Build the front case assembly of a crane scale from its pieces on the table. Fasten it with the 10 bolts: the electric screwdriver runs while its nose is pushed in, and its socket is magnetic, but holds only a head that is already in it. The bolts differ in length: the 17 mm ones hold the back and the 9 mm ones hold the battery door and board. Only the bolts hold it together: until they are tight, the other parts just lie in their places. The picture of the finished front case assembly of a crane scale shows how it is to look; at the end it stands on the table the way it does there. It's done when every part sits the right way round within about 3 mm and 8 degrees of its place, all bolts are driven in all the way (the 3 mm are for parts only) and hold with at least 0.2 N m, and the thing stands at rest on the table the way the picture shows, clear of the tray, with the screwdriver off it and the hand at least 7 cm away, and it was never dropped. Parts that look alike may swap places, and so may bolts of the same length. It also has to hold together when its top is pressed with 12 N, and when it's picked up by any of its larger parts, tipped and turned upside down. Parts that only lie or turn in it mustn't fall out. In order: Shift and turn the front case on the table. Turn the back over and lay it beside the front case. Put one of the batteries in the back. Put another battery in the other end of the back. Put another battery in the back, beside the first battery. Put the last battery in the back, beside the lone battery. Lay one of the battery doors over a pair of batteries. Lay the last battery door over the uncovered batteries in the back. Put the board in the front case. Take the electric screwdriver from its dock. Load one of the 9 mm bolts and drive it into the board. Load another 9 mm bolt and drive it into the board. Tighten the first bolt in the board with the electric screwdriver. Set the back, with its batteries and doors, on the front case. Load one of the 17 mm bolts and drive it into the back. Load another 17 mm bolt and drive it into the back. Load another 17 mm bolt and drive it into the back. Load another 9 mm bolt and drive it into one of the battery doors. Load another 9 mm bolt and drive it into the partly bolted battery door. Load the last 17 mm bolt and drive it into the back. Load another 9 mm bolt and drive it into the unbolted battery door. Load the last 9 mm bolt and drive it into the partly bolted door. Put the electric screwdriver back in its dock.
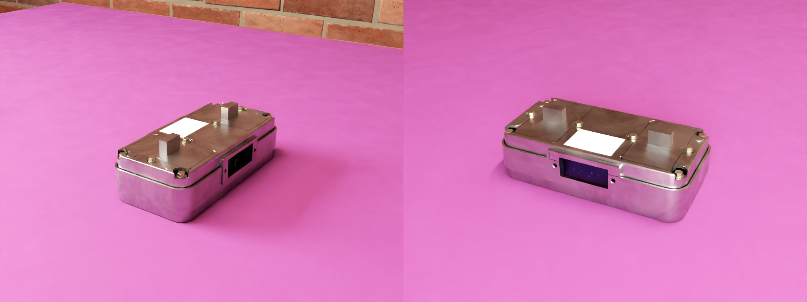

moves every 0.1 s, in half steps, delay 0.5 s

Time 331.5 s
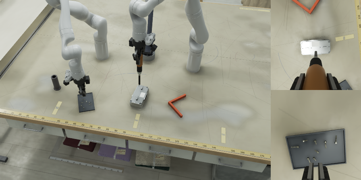C546 R416810540507600501489500599008e390681597 L502751547500600500460500408036e560662599

hold
hold
hold
hold
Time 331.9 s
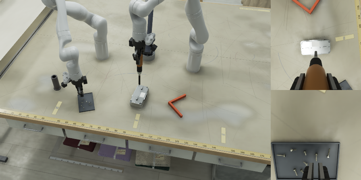C546 R412817544507600501479500598008e386684597 L501751547500600500460500408036e560662599

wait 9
R504506499
R508514498
R513522501
R511526502
R509526502
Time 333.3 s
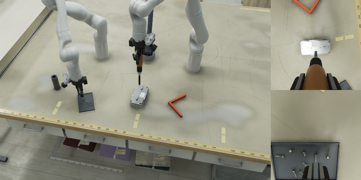C546 R412817544506600501479500598008e386684597 L501751547500600500460500408036e560662599

R504522501
R500516500
R498514500
R498512502500500498500
